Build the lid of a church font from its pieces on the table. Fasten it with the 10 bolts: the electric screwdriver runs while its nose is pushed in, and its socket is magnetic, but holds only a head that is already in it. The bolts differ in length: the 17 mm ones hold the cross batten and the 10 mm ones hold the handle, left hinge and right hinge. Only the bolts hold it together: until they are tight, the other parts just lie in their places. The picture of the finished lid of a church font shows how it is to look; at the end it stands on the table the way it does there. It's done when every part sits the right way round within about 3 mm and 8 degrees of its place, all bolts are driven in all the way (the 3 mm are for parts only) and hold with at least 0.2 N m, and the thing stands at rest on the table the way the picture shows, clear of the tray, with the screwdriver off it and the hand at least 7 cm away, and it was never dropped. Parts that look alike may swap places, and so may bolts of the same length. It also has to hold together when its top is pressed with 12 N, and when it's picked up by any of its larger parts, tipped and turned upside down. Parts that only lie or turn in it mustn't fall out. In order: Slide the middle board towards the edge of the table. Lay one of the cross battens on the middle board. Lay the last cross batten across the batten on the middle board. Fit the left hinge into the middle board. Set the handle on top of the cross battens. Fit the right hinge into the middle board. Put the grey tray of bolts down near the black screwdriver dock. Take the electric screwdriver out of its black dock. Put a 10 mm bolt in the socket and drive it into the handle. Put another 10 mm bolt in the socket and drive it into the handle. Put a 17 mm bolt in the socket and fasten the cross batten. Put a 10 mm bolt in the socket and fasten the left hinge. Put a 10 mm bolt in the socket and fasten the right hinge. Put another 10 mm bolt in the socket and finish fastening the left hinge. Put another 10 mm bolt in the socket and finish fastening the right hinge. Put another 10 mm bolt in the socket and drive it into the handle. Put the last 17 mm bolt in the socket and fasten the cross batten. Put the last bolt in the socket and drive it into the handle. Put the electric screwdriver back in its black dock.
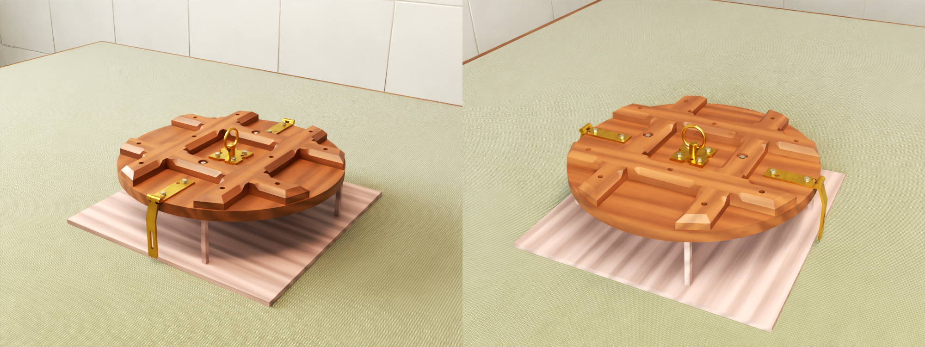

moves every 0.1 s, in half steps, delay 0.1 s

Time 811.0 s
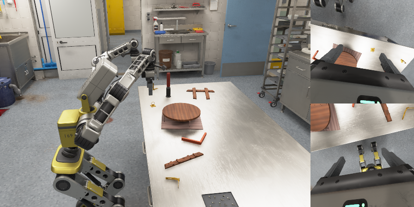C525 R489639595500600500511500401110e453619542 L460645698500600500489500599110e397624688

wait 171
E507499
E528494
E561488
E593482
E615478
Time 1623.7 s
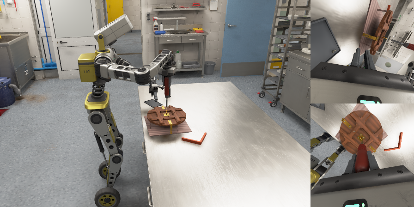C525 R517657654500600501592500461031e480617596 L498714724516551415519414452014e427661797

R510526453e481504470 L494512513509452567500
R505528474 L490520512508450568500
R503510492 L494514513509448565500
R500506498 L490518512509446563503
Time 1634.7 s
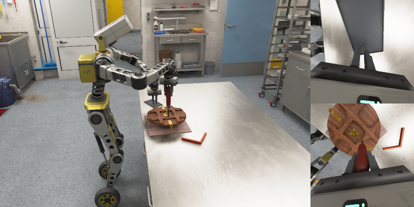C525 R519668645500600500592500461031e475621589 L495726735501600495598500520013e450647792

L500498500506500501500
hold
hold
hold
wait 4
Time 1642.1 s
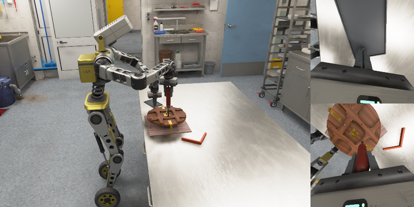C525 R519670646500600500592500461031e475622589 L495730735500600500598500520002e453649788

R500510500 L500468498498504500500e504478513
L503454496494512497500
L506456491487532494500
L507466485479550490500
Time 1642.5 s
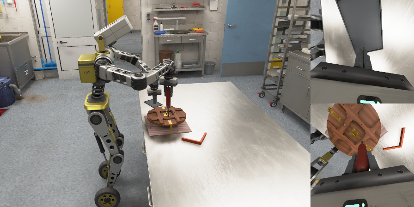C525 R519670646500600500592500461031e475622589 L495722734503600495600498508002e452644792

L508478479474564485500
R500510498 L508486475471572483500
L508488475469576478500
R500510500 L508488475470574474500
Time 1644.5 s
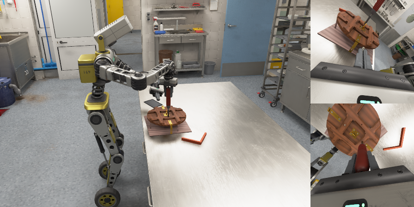C525 R519670646500600500592500461031e475623589 L503705710515522404406474479002e430671787

L504488487485514449500
R500510500 L501494492492508466500
L501496496495504483500
hold
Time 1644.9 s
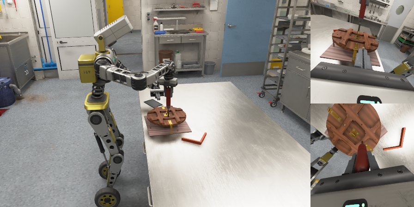C525 R519670646500600500592500461031e475623589 L503703709512511401401500487002e430675782

hold
hold
hold
R500510500
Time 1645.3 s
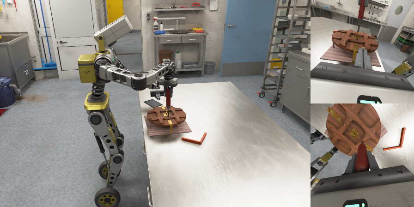C525 R519671646500600500592500461031e475623589 L503703708512510401401500488002e431675781

hold
hold
hold
hold
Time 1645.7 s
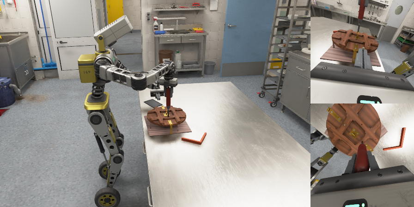C525 R519671646500600500592500461031e475623589 L503703708512510401401500488002e431675781

hold
R500508498
R500510498
hold
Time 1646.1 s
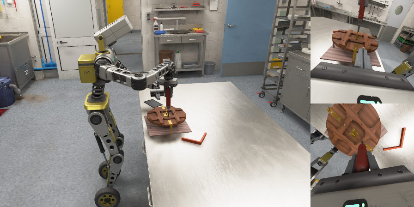C525 R519671645500600500592500461031e475623589 L503703708512510401401500488002e431675781

hold
hold
hold
hold
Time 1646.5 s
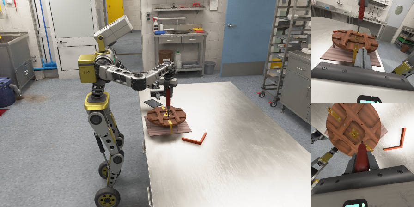C525 R519671645500600500592500461031e475623589 L503703708512510401401500488002e431675781

hold
hold
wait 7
R500506500
R500504500
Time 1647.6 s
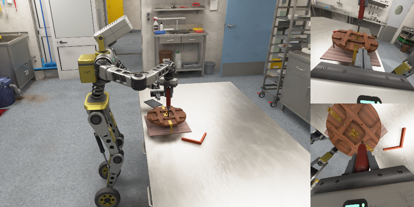C525 R519671645500600500592500461031e475623589 L503703708512510401401500488002e431675781

R500500500
R500492500
R497480504
R498462514
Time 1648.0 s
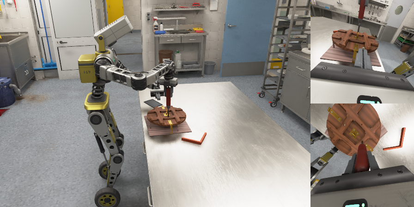C525 R519670646500600500592500461031e475623589 L503703708512510401401500488002e431675781

R492450533e515474519
R486454556
R480464576
R478476590
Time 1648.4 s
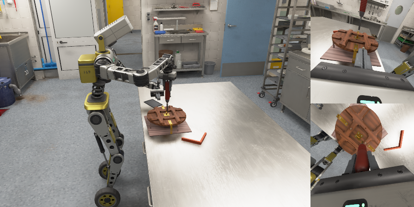C525 R517661654500600500592500461031e478619593 L503703708512510401401500488002e431675781

R475484595
R475488597
R475488597e526486574
R477486597 Le502496502
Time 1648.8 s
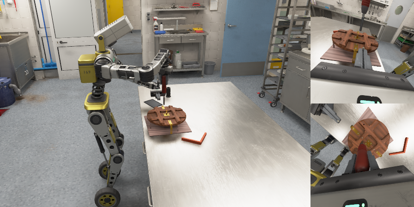C525 R512658675500600500592500461031e485617607 L503703708512510401401500488002e431675781

R477486597
R475486597
R473492595
R478490588
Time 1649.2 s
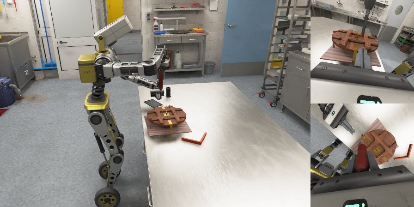C525 R506655696500600500592500461031e489614625 L503703708512510401401500488002e431675782

R482496568
R488504543
R495508519 L500500500
R499506506
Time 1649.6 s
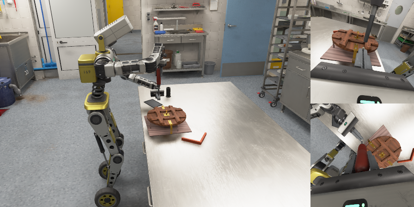C525 R503655709500600500592500461031e489613638 L503703708512510401401500488002e431675782

R500502500
hold
hold
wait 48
R500502500
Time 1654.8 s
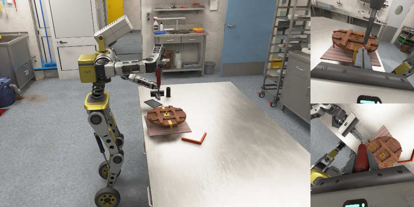C525 R503656709500600500592500461031e489614639 L503703708512510401401500488002e431675782

R500504500
R500506500
R500508502
R500510502
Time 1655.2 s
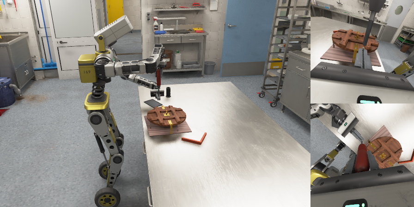C525 R503658709500600500592500461031e489614639 L503703708512510401401500488002e431675782

R500510500
R500508500
R502508500
R502510500
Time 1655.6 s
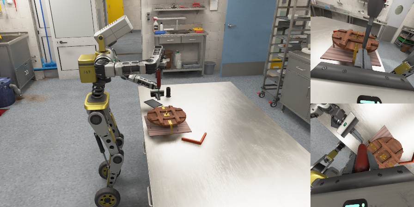C525 R503660709500600500592500461031e489615639 L503703709512510401401500488002e431675782

R500512498
R500512498
R500510500
R500508500
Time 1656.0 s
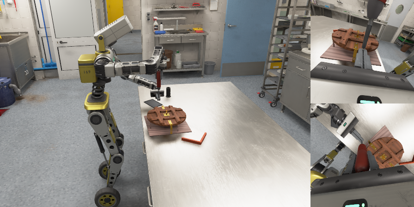C525 R503661709500600500592501461031e489616639 L503704709512511401401500488002e431675782

hold
hold
R500504498
R500500500
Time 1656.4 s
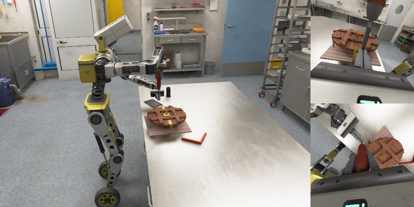C525 R503661709500600501592500461031e489616639 L503703708512511401401500488001e431674782

R500498500
R500498500
hold
L500498500500500500500
hold
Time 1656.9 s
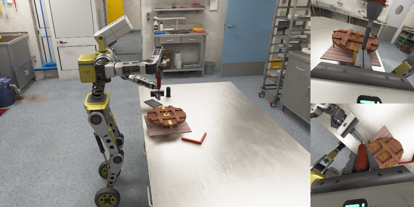C525 R503661709500600500592500461031e489616639 L503703708512510401401500488001e431675782

hold
hold
hold
hold
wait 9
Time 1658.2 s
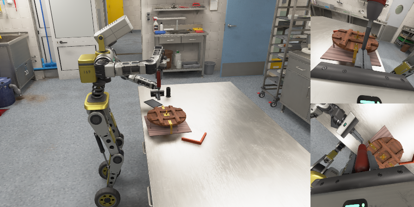C525 R503661709500600500592500461031e489616639 L503703708512511401401500488001e431674782

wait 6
L498500500500500500514
L498500500500500500513
hold
L500502502
hold
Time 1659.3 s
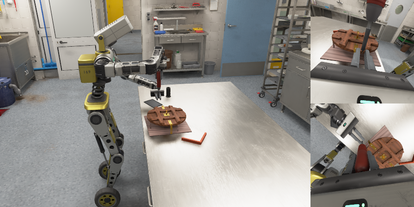C525 R503661709500600500592500461031e489616639 L503703708512511401401500488014e431674782

hold
L499500504
L499498516
R500496498 L500496536502498498500
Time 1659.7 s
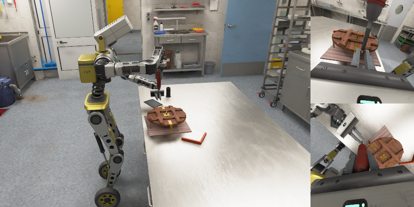C525 R503661709500600500592500461031e489616639 L503703709512511401401500488014e431674782

R502490490 L503496565511494494500
R505484474 L511494587522488490500
R512482445 L523494600533480484500
R518486420 L532494603540474479500
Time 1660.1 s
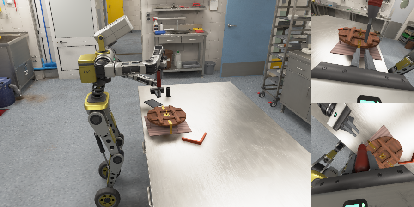C525 R504659707500600500592500461031e490616637 L504702722517518403402506483014e427670789

R521490402 L536494604545474477500
R521496394e486500406 L536494606546474480500
R521500394 L535492610548476480500e477446547
R518500396e477502413 L535492610550478482500
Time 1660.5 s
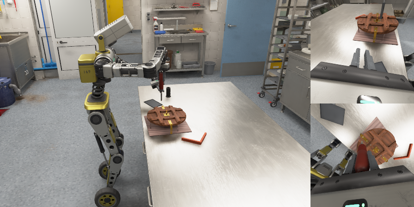C525 R508658687500600501592500461031e488616619 L512701744540543419409528470014e421659801

R518504398 L534494606548478484500
R517504402 L530488597543482485500
R513522417 L518496568532488491500
R510530441 L515496543519492493500
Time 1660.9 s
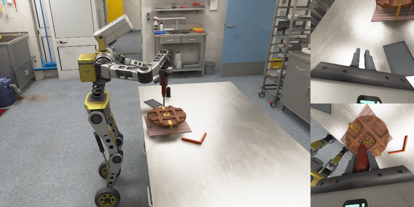C525 R512659665500600501592500461031e482618600 L519699767557561445418550471014e418649808

R506536468 L507500519509496497500
R502532488 L501500506
R502518498
R502506498
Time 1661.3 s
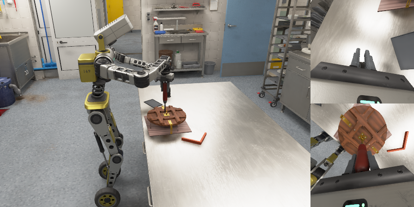C525 R514666656500600500592500461031e479621594 L521698773560564452420554473014e418647809

R500502500
R500502500
R500502500
R500502502
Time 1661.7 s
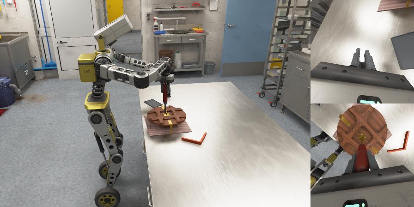C525 R514668656500600500592500461031e478622594 L521698773560564452420554473014e418647809

hold
hold
hold
hold
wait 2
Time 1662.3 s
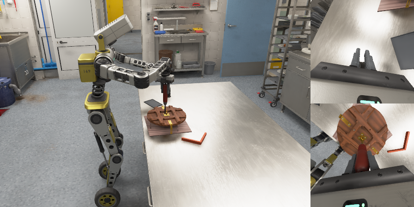C525 R514668656500600500592500461031e479622594 L520698773560564452420554473014e418647809

hold
hold
hold
hold
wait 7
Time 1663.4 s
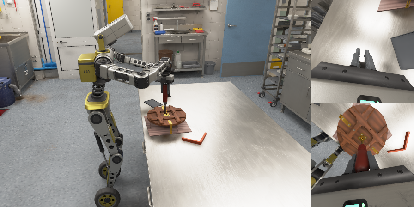C525 R514668656500600500592500461031e479622594 L521698773560564452420554473014e418647809

hold
hold
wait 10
R500500500
R500502500
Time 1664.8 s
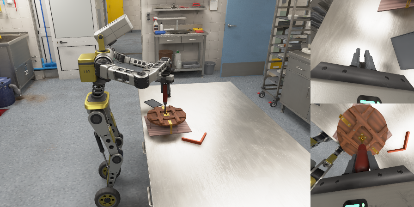C525 R514668656500600500592500461031e479622594 L521698773560564452420554473014e418647809

R502504500
R502506500
R500506500
R500506500
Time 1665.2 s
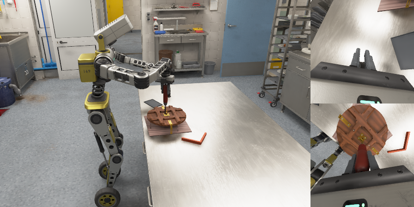C525 R514670656500600500592500461031e479623594 L521698773560564452420554473014e418647809

R500504500
R500504500
hold
hold
hold
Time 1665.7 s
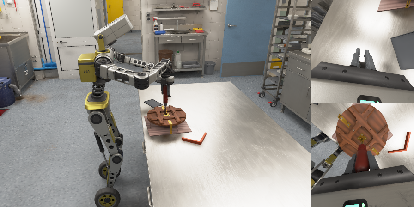C525 R514671656500600500592500461031e478623594 L520698773560564452420554473014e418647809

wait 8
R500500502
hold
hold
R500498500
R500500500
R500504500
R500510500
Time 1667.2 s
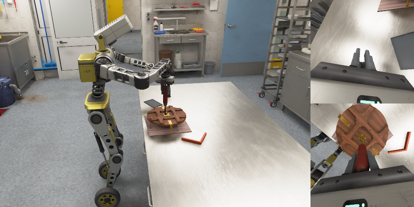C525 R514671657500600500592500461031e479623594 L520698773560564452420554473014e418647809

R500514500
R500512500
hold
hold
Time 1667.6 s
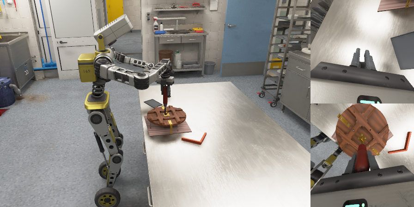C525 R514672657500600500592500461031e478624594 L520698773560564452421554473014e418647809

hold
hold
hold
hold
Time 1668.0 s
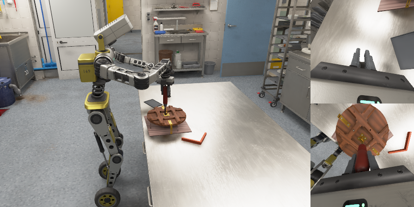C525 R514672657500600500592500461031e479624594 L520698773560564452421554473014e418647809

hold
R500510500
hold
hold
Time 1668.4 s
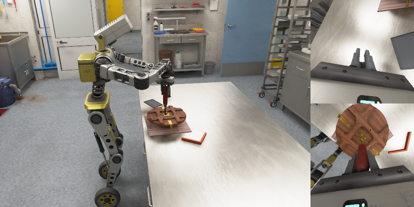C525 R514672657500600500592500461031e478624594 L520698773560564452421554473014e418647809

hold
hold
hold
R500510500
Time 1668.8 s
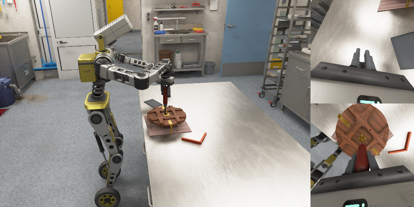C525 R514672657500600500592500461031e479624594 L520698773560564452421554473014e418647809

hold
hold
hold
hold
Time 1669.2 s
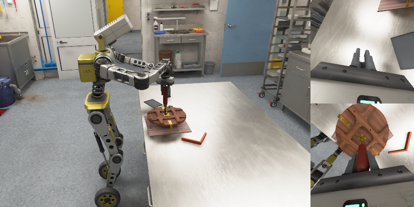C525 R514672657500600500592500461031e478624594 L520698773560564452421554473014e418647809

hold
hold
hold
R500510500
